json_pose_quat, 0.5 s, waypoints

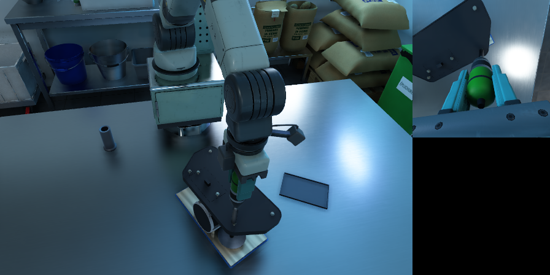R 560 30 1051, -1 1 -100, 99 10 -1, 35. Camera 883 -114 1517, -70 16 -69, 20 98 2
{"arm": {"position": [0.560, 0.030, 1.051], "rotation": [0.006, -0.669, -0.743, -0.001], "gripper": 0.035}}

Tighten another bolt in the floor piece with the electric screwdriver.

{"arm": {"position": [0.560, 0.031, 1.050], "rotation": [0.005, -0.669, -0.743, -0.001], "gripper": 0.026}}
